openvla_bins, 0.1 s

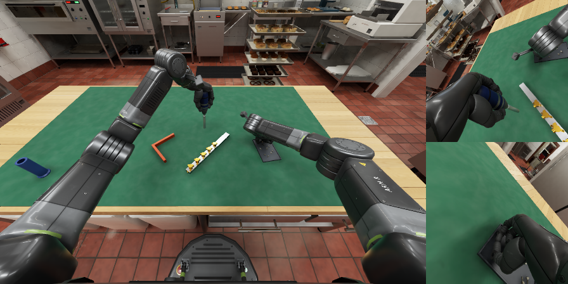R 266 3 781, 4 64 77, 90 -35 24, 0, tips 18 41 105, 20 54 106, 6 44 64, -10 42 57, -21 41 52. L -38 -149 601, 0 65 76, -71 54 -46, 26, tips 14 -27 124, 23 -67 125, 6 -68 125, -10 -43 56, -21 -42 51. Base. Head 0 46. Camera 592, 0 -65 -76

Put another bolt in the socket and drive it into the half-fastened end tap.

128 128 128 128 128 128 1 128 128 128 128 128 128 128 128 128 128 128 128 128 128 128 128 128 128 128 128 128 28 128 128 128 128 128 128 128 128 128 128 128 128 128 128 128 128 128 128 128 128
